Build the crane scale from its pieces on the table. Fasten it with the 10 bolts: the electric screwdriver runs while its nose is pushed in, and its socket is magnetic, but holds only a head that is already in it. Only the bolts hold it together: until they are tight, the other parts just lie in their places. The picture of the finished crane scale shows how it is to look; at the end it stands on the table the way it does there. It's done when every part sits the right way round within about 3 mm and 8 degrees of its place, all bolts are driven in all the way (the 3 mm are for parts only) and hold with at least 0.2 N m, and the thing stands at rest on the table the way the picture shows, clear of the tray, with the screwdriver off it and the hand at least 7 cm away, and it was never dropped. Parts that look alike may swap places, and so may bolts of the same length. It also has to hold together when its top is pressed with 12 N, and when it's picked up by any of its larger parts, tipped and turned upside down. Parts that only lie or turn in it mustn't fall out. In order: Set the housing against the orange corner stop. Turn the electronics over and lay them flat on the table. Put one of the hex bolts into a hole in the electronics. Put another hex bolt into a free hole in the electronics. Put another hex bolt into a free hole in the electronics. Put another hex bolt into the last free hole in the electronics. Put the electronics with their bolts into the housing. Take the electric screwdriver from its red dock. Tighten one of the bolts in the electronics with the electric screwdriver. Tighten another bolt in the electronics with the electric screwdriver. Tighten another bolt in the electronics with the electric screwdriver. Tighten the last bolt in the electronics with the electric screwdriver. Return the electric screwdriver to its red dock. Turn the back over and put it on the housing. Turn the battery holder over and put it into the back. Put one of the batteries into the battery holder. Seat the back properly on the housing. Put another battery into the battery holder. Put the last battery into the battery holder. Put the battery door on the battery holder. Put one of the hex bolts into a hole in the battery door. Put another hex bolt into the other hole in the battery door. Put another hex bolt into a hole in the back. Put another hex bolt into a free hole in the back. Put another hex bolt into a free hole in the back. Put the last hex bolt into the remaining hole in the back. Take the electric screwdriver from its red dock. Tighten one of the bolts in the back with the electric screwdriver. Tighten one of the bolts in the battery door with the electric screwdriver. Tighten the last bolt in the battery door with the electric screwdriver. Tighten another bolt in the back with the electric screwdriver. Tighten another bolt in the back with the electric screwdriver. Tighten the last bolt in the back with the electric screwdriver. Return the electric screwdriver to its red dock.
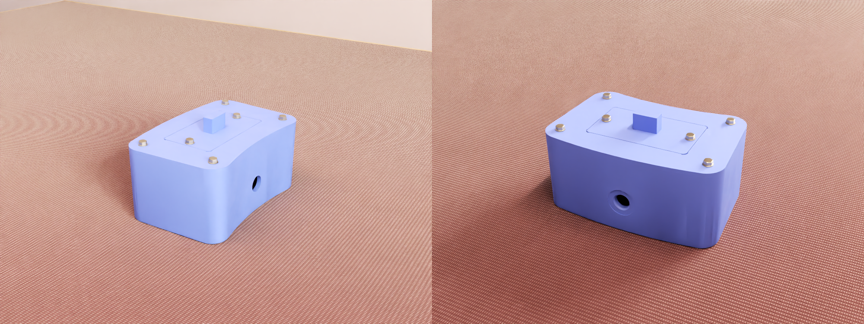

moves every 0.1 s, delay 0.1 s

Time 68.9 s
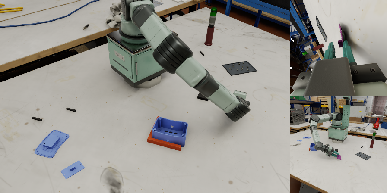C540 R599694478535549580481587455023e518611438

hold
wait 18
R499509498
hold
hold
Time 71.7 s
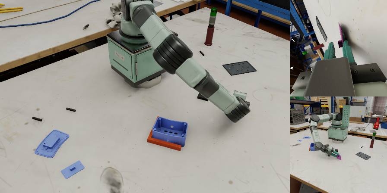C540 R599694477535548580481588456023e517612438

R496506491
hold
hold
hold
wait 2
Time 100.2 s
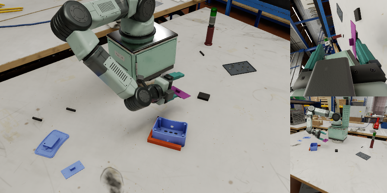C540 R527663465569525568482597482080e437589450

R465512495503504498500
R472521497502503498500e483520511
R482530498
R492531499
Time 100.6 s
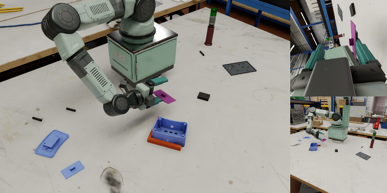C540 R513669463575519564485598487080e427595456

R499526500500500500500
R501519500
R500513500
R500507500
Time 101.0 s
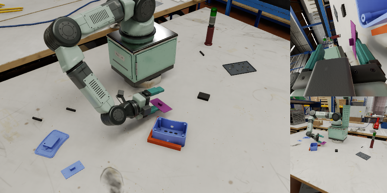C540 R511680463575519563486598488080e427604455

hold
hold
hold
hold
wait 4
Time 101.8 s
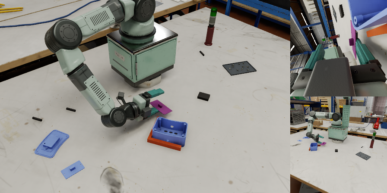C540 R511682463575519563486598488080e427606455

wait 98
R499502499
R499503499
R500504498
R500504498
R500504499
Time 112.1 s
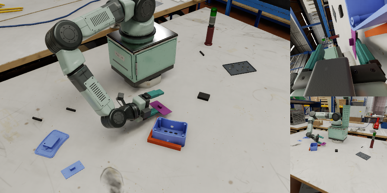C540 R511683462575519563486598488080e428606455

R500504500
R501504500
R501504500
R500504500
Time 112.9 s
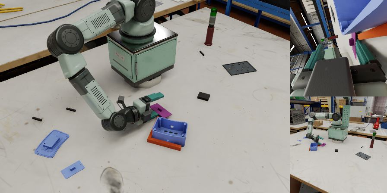C540 R511686462575519563486598488080e429609454

R501503500
hold
hold
hold
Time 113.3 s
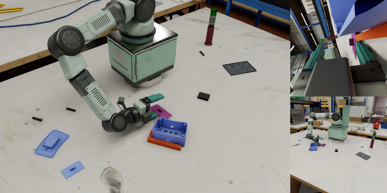C540 R511687462575519563486598488080e429611454

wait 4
R499500500
R499500499
R498500498
hold
R498500499
R498500499
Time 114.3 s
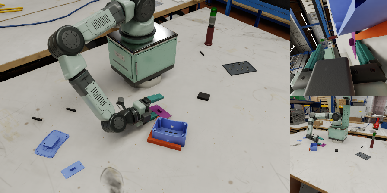C540 R511687461575519563486598487080e429610454

R498500498
R497500498
R497500497
R496500497
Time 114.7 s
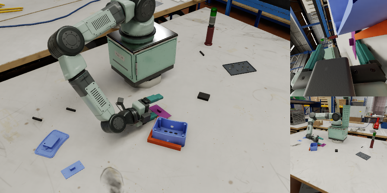C540 R510687461575518564486598488080e429611454

hold
R495501496
hold
R494501495
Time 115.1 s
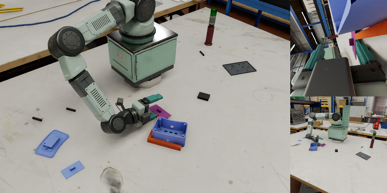C540 R510687461575517564487598488080e429611454

hold
R494501494
R493501493
R493501492
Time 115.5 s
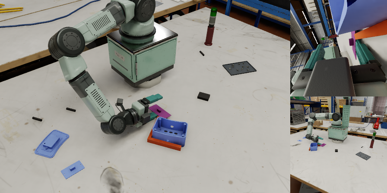C540 R510687461574516565488599489080e429612453

R500500500500500500500
hold
hold
hold
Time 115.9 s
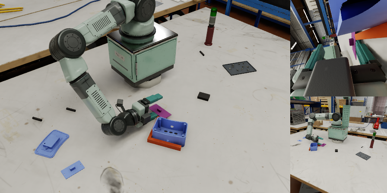C540 R510687461574515566489599490080e430612453

hold
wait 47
R500500500
R501500501
R499500504
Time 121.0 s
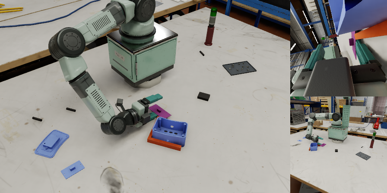C540 R510687461574516565488599489080e429612453

R497501506
R495501507
R494501507
R495500504
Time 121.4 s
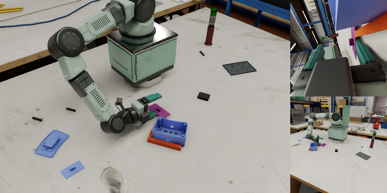C540 R509688463574516565488599489080e428612454

R497500500
R498500498
R498501498
R498501498
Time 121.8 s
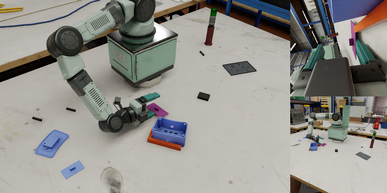C540 R507688464574516565488599489080e427611455

R498501497
R497500497
R497500497
hold
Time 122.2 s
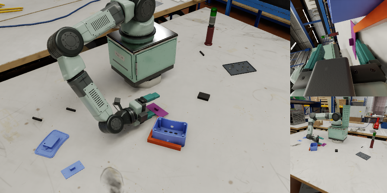C540 R507688464574515566489599489080e428612455

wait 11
R496500496
R496500495
R495500495
hold
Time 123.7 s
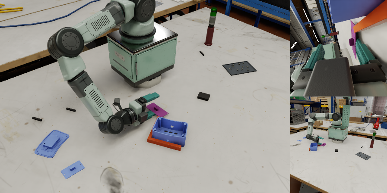C540 R507688464573514567490599490080e428612454

R495500495
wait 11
R495501494
R494501494
R494501493
R493501493
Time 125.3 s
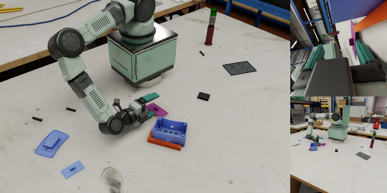C540 R507687464573513567491599490080e428612454

hold
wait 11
R492502492
R491502491
R491501491
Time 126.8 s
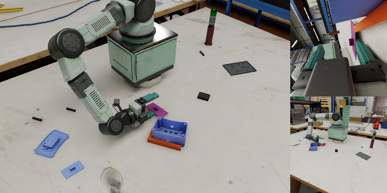C540 R507687464572513568491599491080e429613454

R491501491
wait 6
R491502491
hold
hold
hold
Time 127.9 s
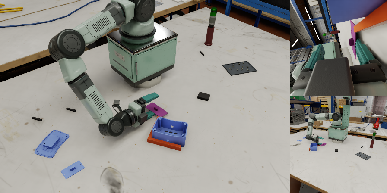C540 R506687463572512568492599491080e429613454

hold
hold
R490502491
R490502490
hold
hold
R491501490
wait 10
R490502490
hold
R490502489
hold
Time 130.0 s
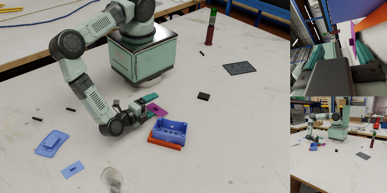C540 R506687463572511569493599491080e429614454

R489502489
hold
hold
hold
hold
hold
hold
hold
R490502489
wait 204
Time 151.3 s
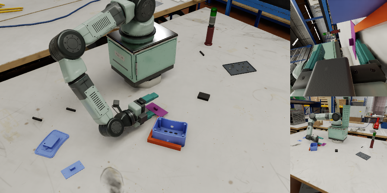C540 R506687463572511569493599492080e429614454

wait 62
R491502490
R492502491
R494502493
R495502493
R496502494
R497502495
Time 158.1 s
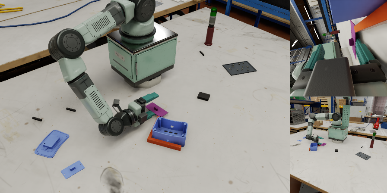C540 R506687463572512568492599491080e429613454

R498502496
R500502497
R501503498
R502502500
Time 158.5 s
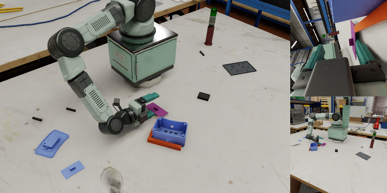C540 R507687464573514567490599490080e428612454

R501501501
R501500501
hold
hold
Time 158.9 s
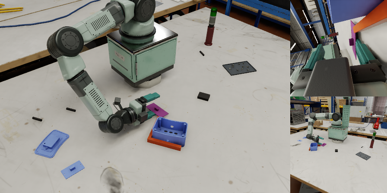C540 R507688464574516565488599489080e428611455

hold
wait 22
R500500500499500501500
R501500501498501502500
R501500501498501503500
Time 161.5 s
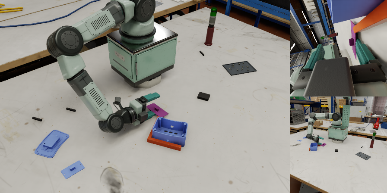C540 R508688464574517565487598488080e428611455

R501500500498501503500
R502500500497501503500
R502500501497501503500
R502499501497501503500
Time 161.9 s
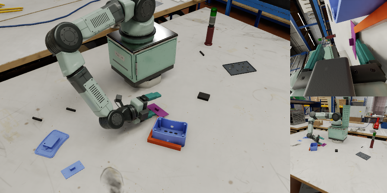C540 R508688464574523563483597485080e427608455

R502499500497501503500
R501500500498500503500
hold
R500500500500500500500
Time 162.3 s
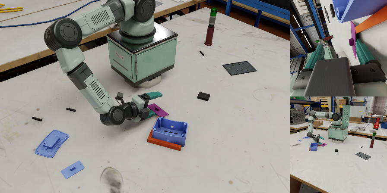C540 R509688464574528562479596482080e427604455

hold
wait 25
R499500500
R498500499
R497500497
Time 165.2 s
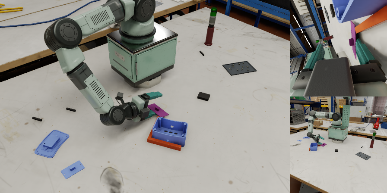C540 R509688464574528561479596482080e427604455

R497500496
R496500495
R496500495
R495500494
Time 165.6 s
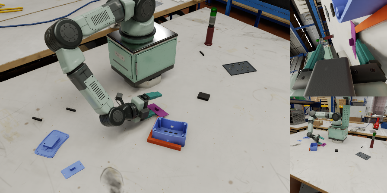C540 R508688464573527563480596482080e428605454

R494501494
R493501493
R492501493
R492501492
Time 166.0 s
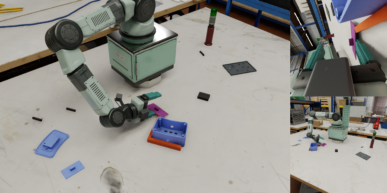C540 R508687464573525564481597483080e428605454

R492501492
R492501491
hold
hold
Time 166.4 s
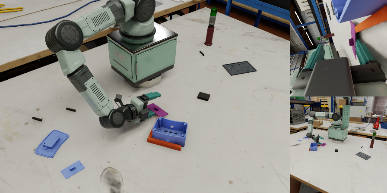C540 R508687464572524565482597483080e428606454

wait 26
R493502492497504504500
R494503492496504505500
R494504492495504506500
R494504492495505506500
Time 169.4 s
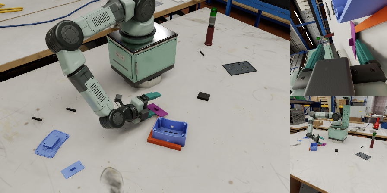C540 R508687464572525565482597483079e429605454

R494504492496505506500
R494504492496504506500
R493505492495504506500
R493506492495504506500
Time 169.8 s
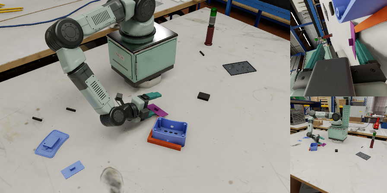C540 R508688464571529564479596480078e429603454

R493506492
hold
hold
hold
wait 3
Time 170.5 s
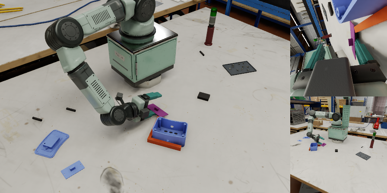C540 R508688464571530563478595480077e429603454

hold
hold
hold
hold
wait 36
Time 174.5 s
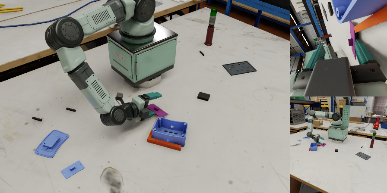C540 R508688464571530564478595480077e429603453

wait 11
R493505492495504506500
R493506491
R492507491494504507500
R492508492493504507500
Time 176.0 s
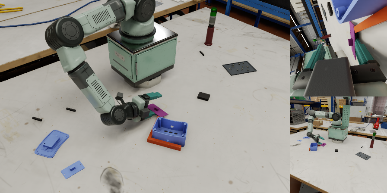C540 R508688464571531563477595479076e429602453

R492508492493504507500
R493509492493504508500
R493509492493504508500
hold
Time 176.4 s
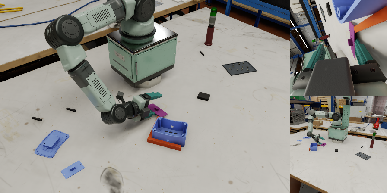C540 R508688465570534563475594478075e429601453

hold
hold
hold
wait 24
R492508492495504505500
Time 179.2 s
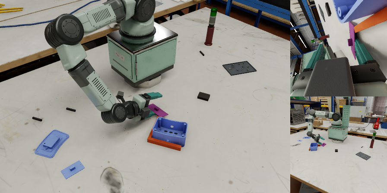C540 R508688465570535562474594477075e430600453

R492506491497504503500
R491504490499504502500
R491502490500504501500
R491501489501504500500
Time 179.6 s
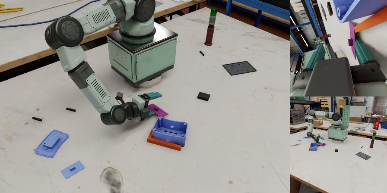C540 R508688465571531564478595479077e429602453

R491501489501505500500
R491501489500505501500
hold
R492502490497505505500
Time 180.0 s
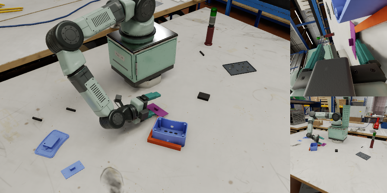C540 R508688464572524565483597483079e429606454

R493504491495505507500
R493506491493505508500
R493507491493505509500
R494507491493505510500e496483504
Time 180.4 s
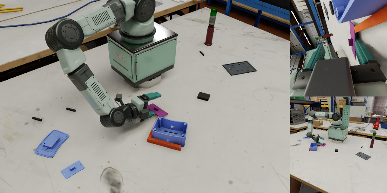C540 R508688464571528564480596480077e429604454

R494509492492505510500
R494510492492504509500
R493509492493504508500
R493508491494504506500
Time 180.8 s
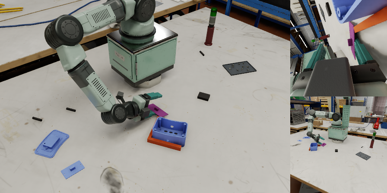C540 R508688465570534563475594477075e429601454

R492506491496504503500
R492504490498504502500
R492502489500504501500
R492501489501504500500
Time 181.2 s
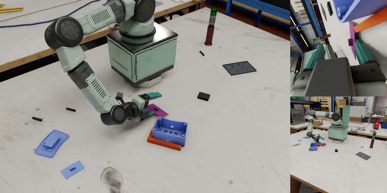C540 R508688464571531564478595479078e429602454

R491500489501505500500
R492500489500505501500
hold
R492502490496505504500
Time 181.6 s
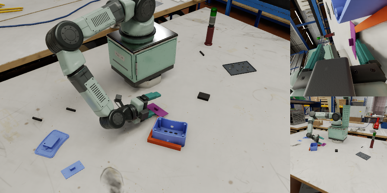C540 R508687464572524565483597484079e428606454

R493503491494505506500
R493505491493505508500
R494506491493504509500
R494508492492504509500
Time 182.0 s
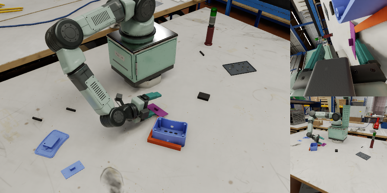C540 R508688464571529564479596480078e429604454

R495509492492505509500
R495509492492505509500
hold
R493508491494504505500
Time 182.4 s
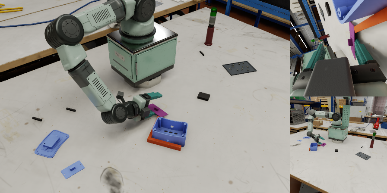C540 R508688465569535563474594477075e430600453

R492506490497504503500
R491504490499505501500
R491502490500505500500
R490501489500504500500
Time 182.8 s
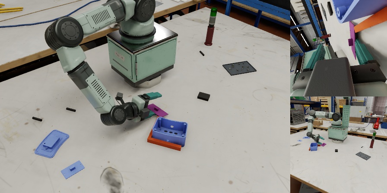C540 R508688464571530564478595479078e429602454

R490501489500504501500
R491501489500505502500
R491501490
R492502490
